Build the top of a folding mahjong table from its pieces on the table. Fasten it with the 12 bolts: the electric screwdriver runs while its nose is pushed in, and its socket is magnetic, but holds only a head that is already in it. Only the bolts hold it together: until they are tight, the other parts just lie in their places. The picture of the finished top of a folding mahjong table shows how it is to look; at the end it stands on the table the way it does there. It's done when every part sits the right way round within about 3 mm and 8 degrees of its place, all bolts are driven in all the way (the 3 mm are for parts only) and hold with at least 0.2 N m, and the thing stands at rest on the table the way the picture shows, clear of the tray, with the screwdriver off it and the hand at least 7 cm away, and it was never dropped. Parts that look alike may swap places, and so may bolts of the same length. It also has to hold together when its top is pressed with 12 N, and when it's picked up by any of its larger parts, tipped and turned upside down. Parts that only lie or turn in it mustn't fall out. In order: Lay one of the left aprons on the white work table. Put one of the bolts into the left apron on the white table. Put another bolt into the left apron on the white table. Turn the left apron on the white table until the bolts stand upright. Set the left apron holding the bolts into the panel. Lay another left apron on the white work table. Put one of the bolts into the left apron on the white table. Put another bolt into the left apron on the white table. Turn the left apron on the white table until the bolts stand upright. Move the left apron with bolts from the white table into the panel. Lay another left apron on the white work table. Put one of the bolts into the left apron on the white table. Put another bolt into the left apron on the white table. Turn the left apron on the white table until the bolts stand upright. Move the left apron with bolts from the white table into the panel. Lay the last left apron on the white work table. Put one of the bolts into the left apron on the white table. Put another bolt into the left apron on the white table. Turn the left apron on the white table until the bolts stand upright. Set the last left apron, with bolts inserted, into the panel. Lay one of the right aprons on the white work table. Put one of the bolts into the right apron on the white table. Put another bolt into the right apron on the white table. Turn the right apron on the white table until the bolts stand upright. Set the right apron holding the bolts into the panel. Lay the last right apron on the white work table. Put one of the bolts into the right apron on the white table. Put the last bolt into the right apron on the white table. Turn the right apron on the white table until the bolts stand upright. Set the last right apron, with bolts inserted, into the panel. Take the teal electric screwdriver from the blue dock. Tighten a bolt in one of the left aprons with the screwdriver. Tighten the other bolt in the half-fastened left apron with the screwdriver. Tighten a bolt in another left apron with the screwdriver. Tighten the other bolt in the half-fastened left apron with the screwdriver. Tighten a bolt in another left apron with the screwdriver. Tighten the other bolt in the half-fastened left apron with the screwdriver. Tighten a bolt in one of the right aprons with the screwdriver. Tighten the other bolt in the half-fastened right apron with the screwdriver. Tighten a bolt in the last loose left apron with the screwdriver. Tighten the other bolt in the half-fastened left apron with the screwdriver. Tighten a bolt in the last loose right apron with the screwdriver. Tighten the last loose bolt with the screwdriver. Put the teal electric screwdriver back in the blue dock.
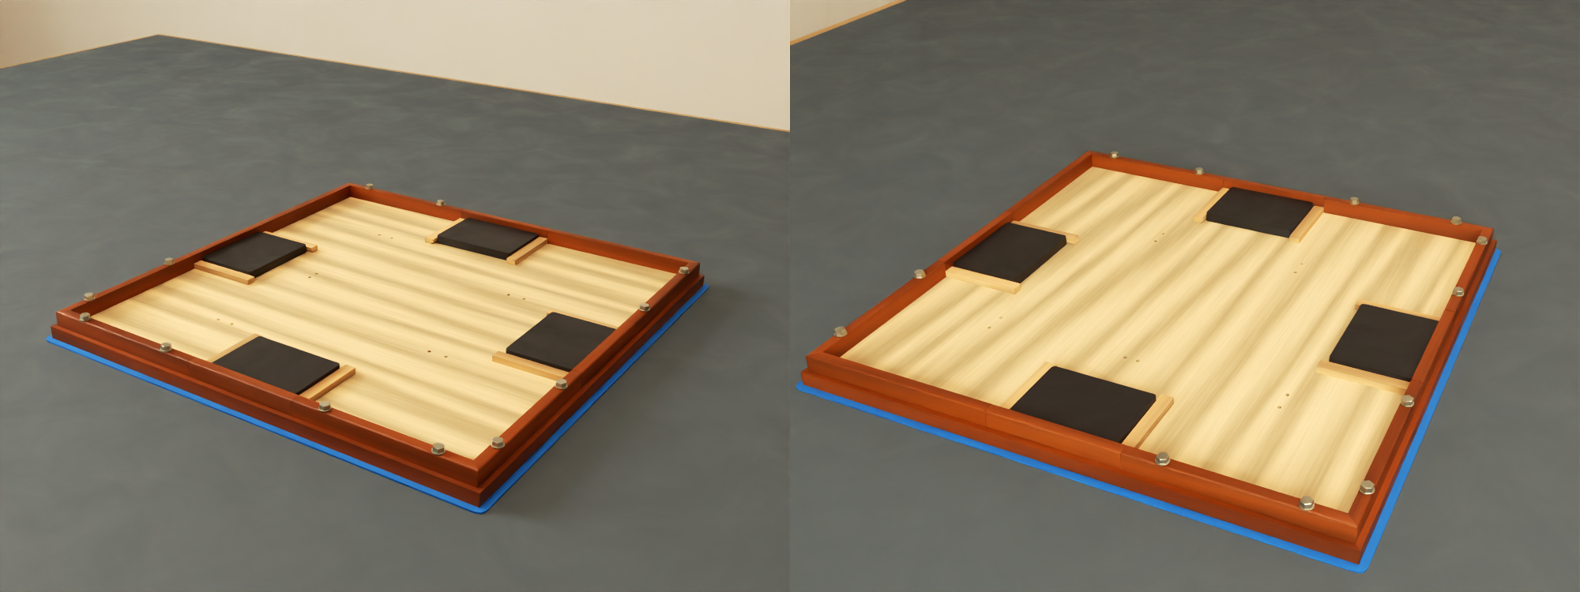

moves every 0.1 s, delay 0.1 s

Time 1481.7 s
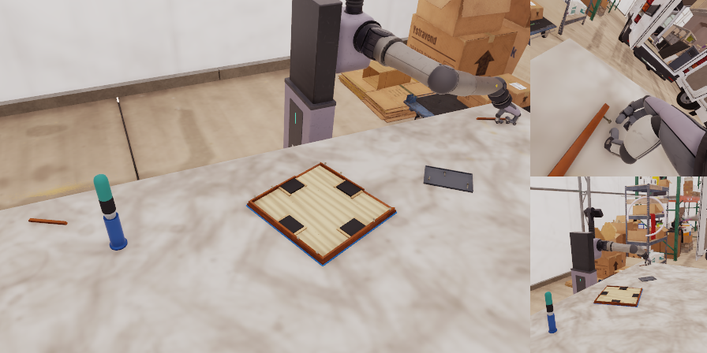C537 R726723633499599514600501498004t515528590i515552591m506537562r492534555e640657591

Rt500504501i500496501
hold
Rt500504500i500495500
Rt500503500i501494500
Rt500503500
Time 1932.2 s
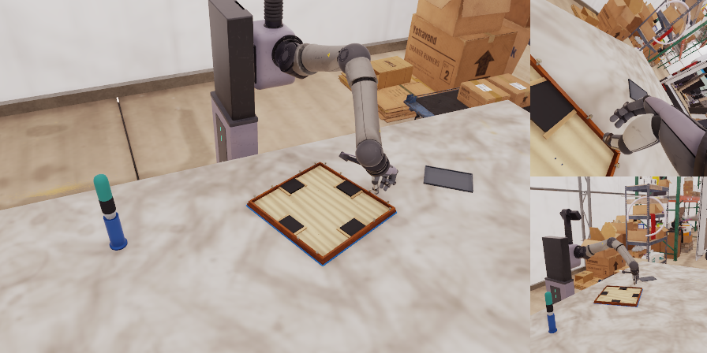C537 R587708517501600500575499566018t513524604i520555605m506555605r492534555e564628564

hold
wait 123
Ri500501500
Rt500494502i500508502m500504501r500500503
Rt499482502i499520502m499514502r499499516
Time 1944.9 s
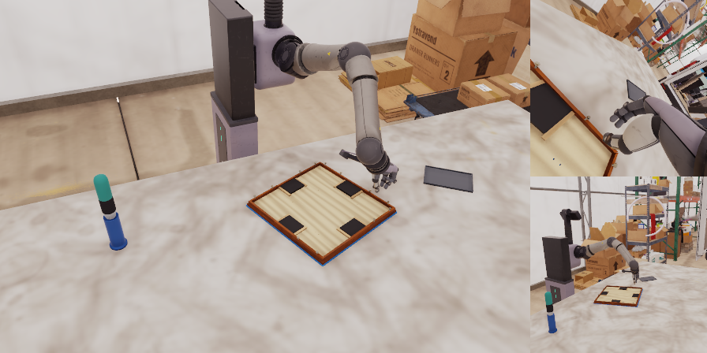C537 R587707517501600500576499565018t513524604i520555605m506555605r492534555e564628564

Rt500472500i498526500m499526501r498517539
Rt500472497i498523497m498528499r498546543
Ri498516497m498520498r499551529
Ri499508498m499511498r499540507
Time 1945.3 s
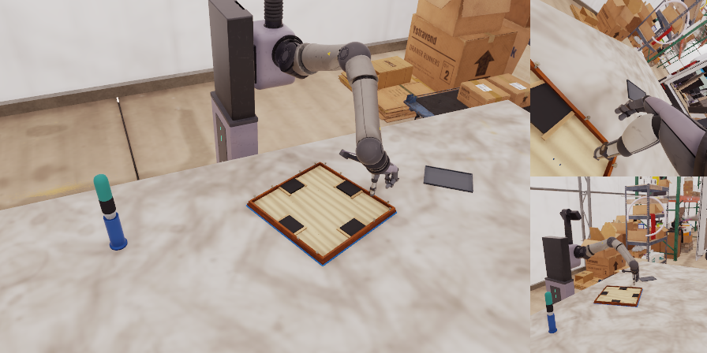C537 R587707517501600500576499565069t512498605i518581606m504579607r490549595e564628564

Rr500516498
Rr500508498
hold
hold
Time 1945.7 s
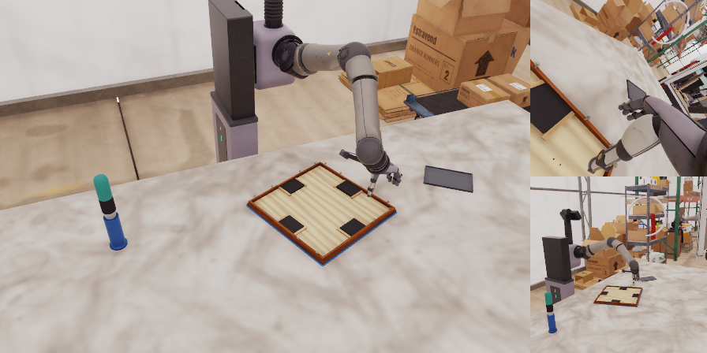C537 R587707517501600500576499565081t512490603i518589604m503590605r490588602e564628564

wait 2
R500494501
R499487501
R495479501502506501500
R488476501504514502500
